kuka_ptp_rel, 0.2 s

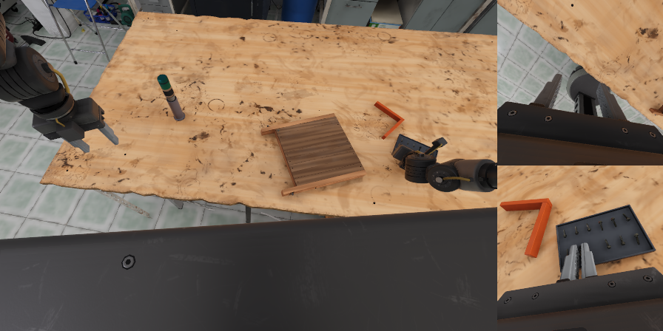R joints 51 66 -116 85 15 -48 -58, 479 -631 19, 62 -48 -62, -62 -79 -1, 6. L joints 104 55 -106 126 -82 4 -4, 419 350 269, 0 0 -100, 26 -96 0, 60. Torso joints 810. Base. Camera 112 -4 725, 44 -3 -90, -6 -100 0

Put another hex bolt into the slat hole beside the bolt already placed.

R: PTP_REL {A1 0.90, A2 0.91, A3 0.76, A4 1.67, A5 -2.01, A6 -0.18, A7 0.18}
R: GRIP(0.0)
